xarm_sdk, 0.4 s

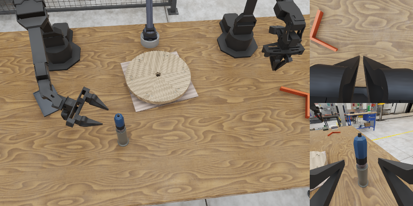R 553 -229 944, 33 88 -35, 94 -35 0, 60. L 400 469 957, 10 0 -100, -1 -100 -1, 6. Camera 1031 -111 1744, -54 8 -84, 11 99 2
right.set_servo_cartesian([552.6, -228.9, 944.2, 179.5, -69.8, 70.2])
right.set_gripper_position(775)
left.set_servo_cartesian([400.2, 468.8, 956.7, -179.7, -5.5, -0.7])
left.set_gripper_position(79)

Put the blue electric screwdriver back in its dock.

right.set_servo_cartesian([550.8, -231.4, 945.8, 178.9, -69.9, 71.1])
left.set_servo_cartesian([400.2, 468.7, 956.5, -179.7, -5.4, -0.6])
left.set_gripper_position(81)
